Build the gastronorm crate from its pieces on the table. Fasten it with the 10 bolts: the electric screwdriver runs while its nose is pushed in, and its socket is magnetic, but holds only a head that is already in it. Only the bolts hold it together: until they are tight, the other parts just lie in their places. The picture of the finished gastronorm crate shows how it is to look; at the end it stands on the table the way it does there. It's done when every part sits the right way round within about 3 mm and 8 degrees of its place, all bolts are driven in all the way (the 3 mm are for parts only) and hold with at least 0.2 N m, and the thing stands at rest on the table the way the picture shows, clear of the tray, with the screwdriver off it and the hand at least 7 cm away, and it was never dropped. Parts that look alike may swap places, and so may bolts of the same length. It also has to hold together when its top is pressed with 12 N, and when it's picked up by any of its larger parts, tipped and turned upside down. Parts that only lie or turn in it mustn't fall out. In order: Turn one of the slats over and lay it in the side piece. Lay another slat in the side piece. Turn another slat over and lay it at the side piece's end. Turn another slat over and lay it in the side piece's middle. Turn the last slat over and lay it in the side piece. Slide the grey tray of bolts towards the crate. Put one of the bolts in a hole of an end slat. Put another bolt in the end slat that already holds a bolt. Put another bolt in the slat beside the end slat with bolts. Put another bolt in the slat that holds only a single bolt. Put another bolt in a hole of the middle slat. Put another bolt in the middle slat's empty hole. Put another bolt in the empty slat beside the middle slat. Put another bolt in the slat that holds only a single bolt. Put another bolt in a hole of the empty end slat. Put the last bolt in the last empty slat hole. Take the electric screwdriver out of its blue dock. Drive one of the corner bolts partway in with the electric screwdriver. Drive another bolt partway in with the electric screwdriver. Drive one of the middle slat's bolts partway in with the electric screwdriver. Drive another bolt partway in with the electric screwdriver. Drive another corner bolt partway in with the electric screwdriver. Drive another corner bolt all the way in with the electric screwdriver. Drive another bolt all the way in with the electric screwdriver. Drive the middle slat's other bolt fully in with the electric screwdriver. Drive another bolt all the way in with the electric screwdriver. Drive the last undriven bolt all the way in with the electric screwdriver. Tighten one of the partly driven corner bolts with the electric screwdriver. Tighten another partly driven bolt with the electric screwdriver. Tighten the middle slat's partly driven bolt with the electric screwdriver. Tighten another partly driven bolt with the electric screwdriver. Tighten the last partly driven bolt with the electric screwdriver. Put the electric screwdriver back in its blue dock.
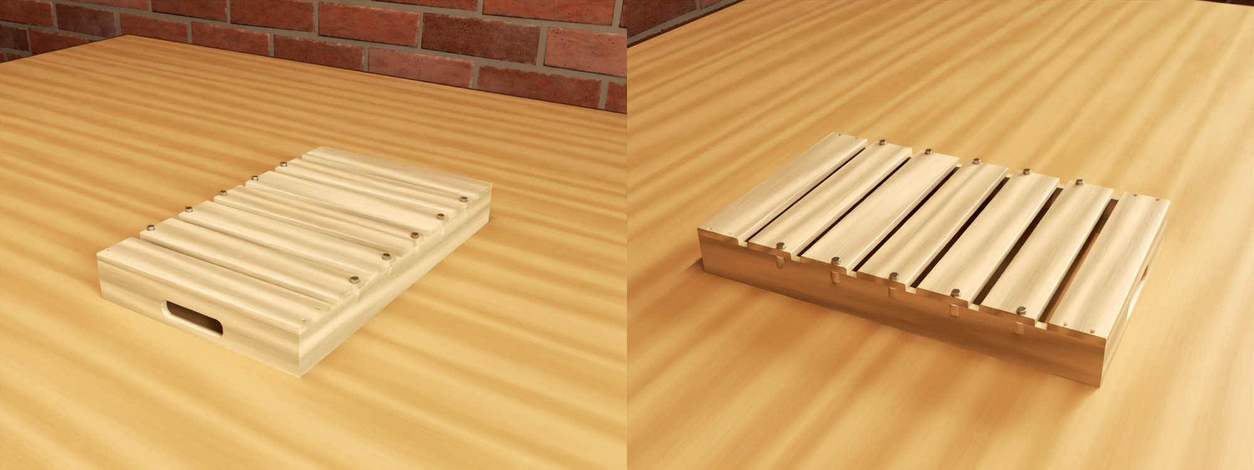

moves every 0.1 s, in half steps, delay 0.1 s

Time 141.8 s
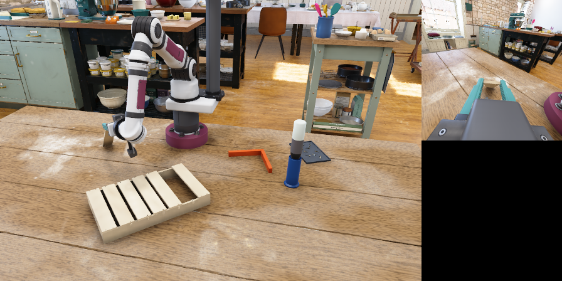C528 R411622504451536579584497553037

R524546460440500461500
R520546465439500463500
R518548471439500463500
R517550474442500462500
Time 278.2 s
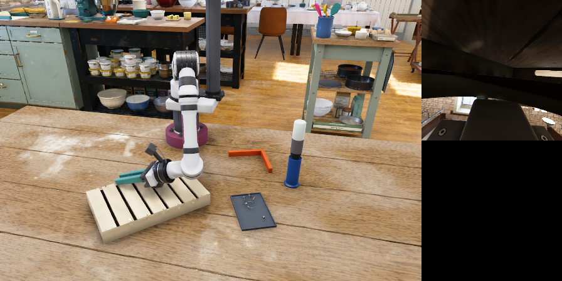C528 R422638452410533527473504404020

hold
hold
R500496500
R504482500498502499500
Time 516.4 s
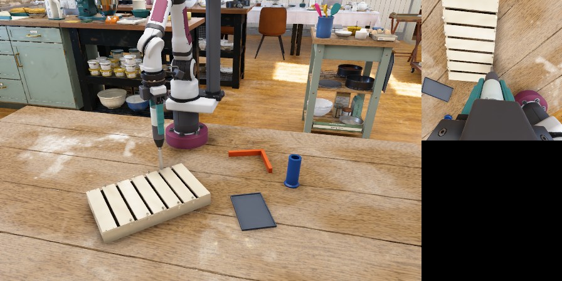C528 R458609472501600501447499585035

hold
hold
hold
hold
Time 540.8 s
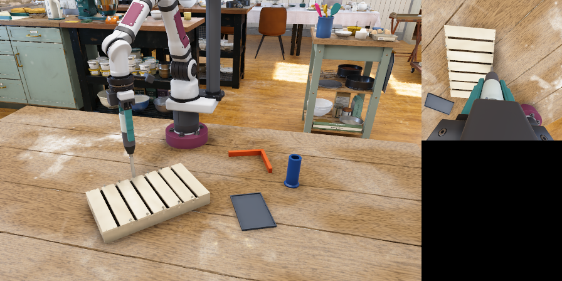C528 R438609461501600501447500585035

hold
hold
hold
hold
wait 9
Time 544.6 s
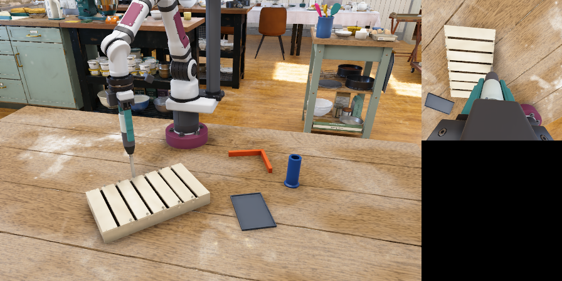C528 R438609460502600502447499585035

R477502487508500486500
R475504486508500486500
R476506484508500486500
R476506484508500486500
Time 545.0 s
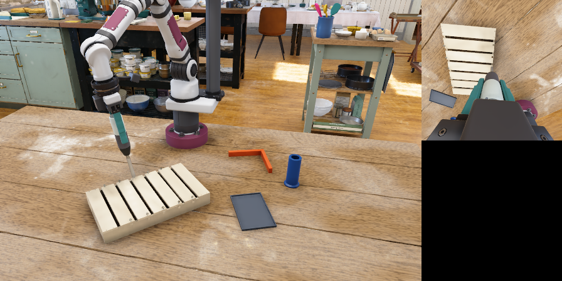C528 R434609458514599509447500585035

R476508484508500486500
R475508486508500486500
R475508486508502486500
R479508487508500486500
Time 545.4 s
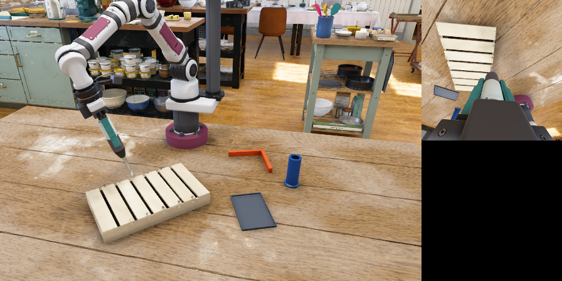C528 R429609455527595517447500585035

R481506488507500488500
R487502490504500489500
R493494495
R500482500499500504500
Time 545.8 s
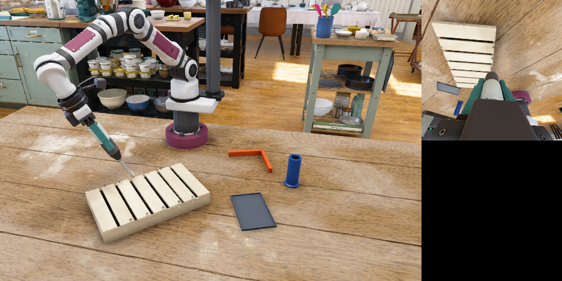C528 R426610453537590523447500585035

R505474504492500514500
R509472506483500526500
R509474504478500534500
R511482504479500537500
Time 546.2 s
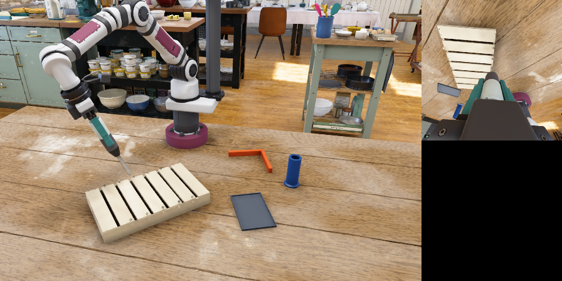C528 R426607454528594517447500585035

R511488504480500533500
R509496504485500526500
R506502502490500515500
R504506501495500507500
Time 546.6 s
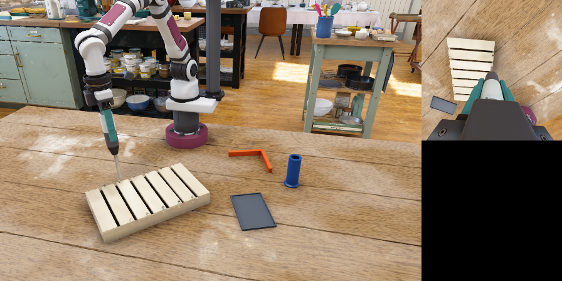C528 R428606454504600503447499585035

R502504501
R500502500
hold
hold
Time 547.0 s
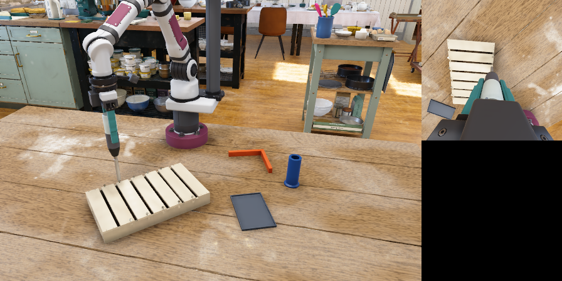C528 R428607455501600501447500585035

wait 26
R498500499
R496502500
R497502501
R500504500
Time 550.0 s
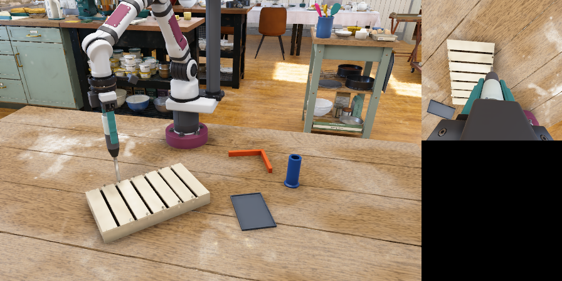C528 R428608454501600501447500585035

R499502497
R499500497
R501500498
R503502499
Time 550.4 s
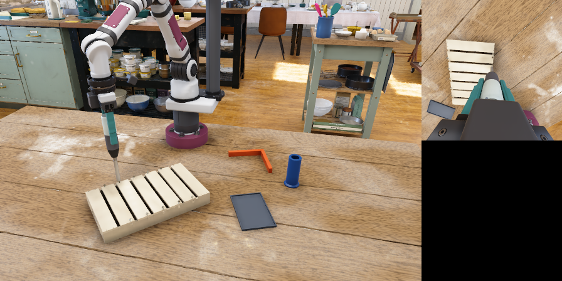C528 R428608454502600502447500585035

R504502501
R503502503
R500500504
hold
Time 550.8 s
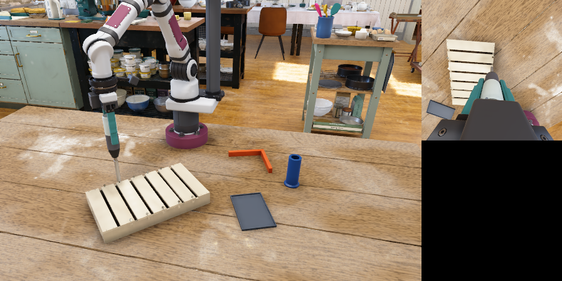C528 R428608455501600501447500585035

R497500503
hold
R496500500
R496500499
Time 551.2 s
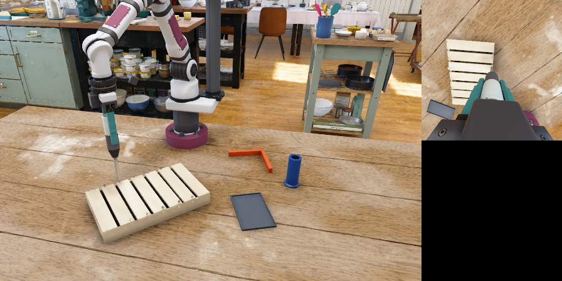C528 R428608455502600500447501585035

R500498496
R503500499
hold
hold
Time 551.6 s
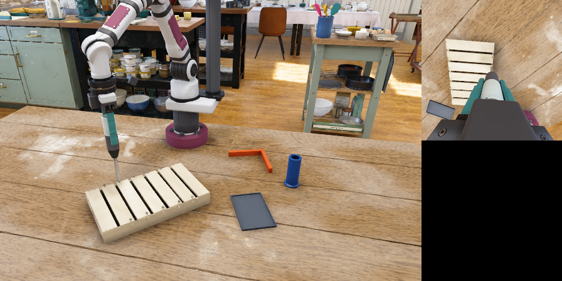C528 R428608455501600501447500585035

hold
hold
hold
hold
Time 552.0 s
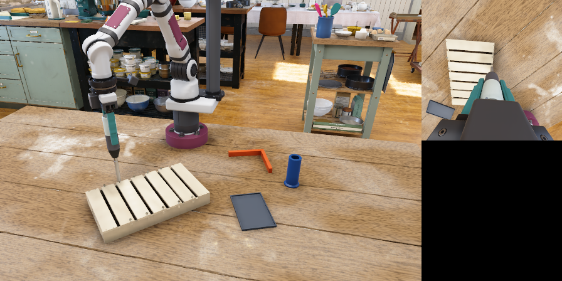C528 R428608455501600501447500585035

hold
hold
hold
R501500498
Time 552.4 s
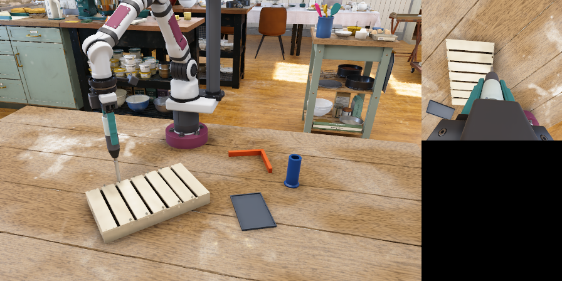C528 R428608455501600501447500585035

hold
R503502499
R502502501
R501502503
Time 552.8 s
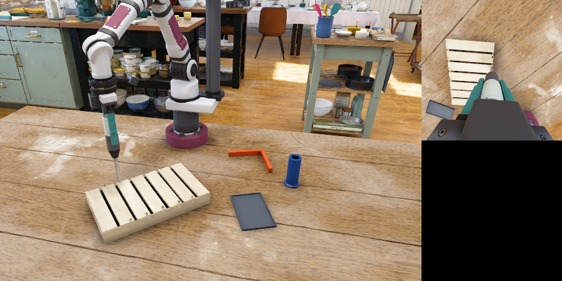C528 R428608455501600502447499585035

hold
R499500504
R497500501
R498502499
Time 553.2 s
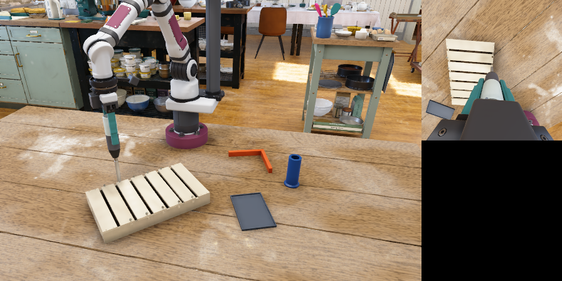C528 R428608455501600501447500585035

R499502497
hold
R501504498
R502506501
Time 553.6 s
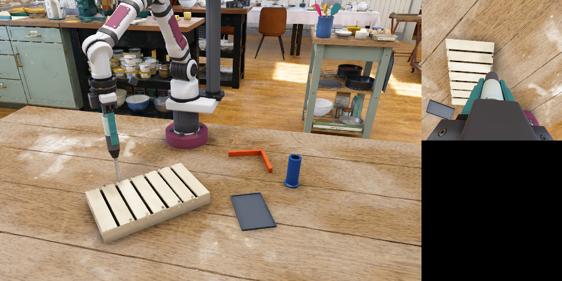C528 R428609455501600501447500585035

R502506501
R500506500
hold
R500506500
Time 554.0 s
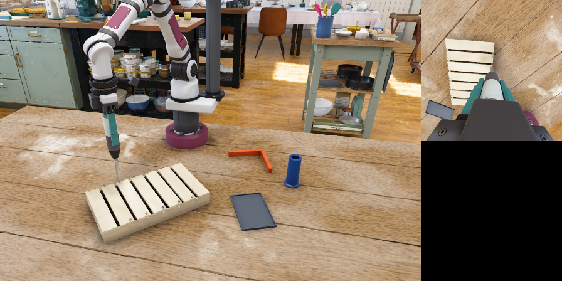C528 R428609455501600501447499585035

hold
hold
hold
R500506500
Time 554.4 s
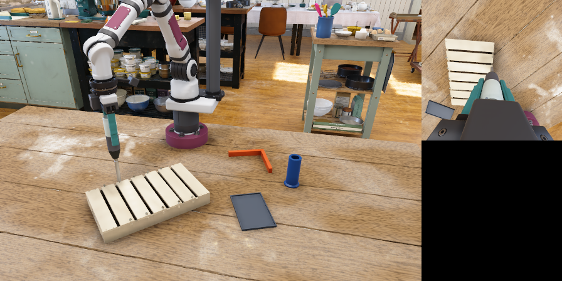C528 R428609455501600501447499585035

hold
hold
hold
R500504500
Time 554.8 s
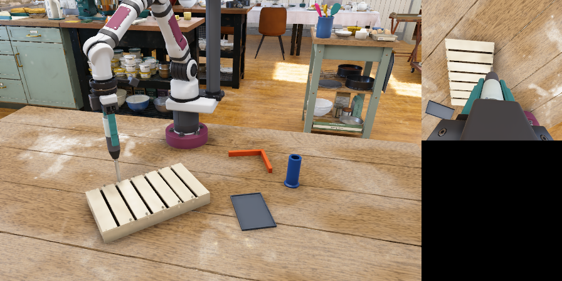C528 R428609455501600501447499585035

R500498500
R500496500
hold
hold
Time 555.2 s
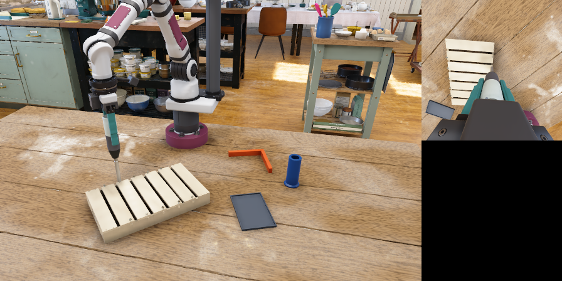C528 R428609455501600501447500585035

hold
hold
hold
hold
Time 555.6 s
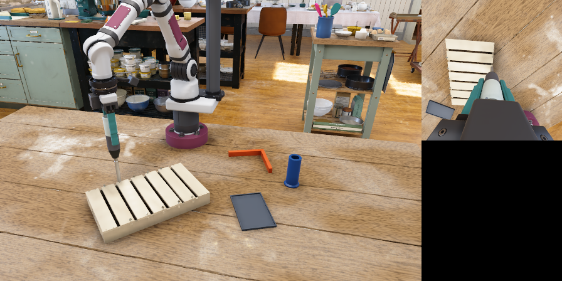C528 R428609455501600501447500585035

hold
hold
hold
hold
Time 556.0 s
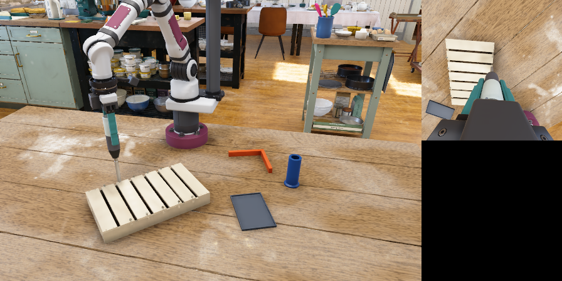C528 R428609455501600501447500585035

hold
R494500498501500498500
R490500494504500495500
R484500492506500490500
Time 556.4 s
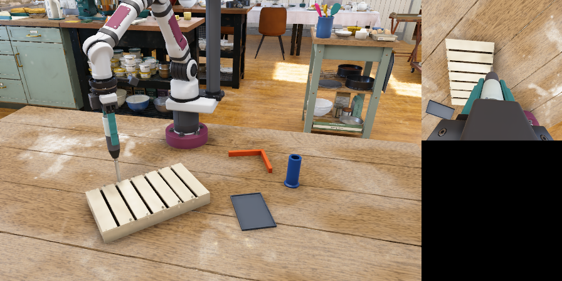C528 R428609455502600501447500585035

R481502488507500488500
R479504487510500487500
R477504487510500485500
R477506487508500484500
